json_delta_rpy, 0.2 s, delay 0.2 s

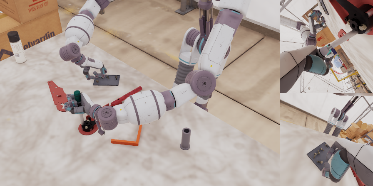R 506 -320 803, 0 0 -100, -86 51 0, 5, tips 24 40 133, 26 76 135, 9 54 92. L 833 -150 943, 73 -69 3, 69 72 -5, 0, tips 47 -77 128, 30 -52 80, 8 -50 80. Base. Camera 1337 900 1970, -52 -54 -66, -70 71 -3

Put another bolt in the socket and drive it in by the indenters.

{"left": {"position": {"x": 0.3, "y": -0.4, "z": -2.2}, "rotation": {"roll": -0.2, "pitch": -0.4, "yaw": 0.0}}}
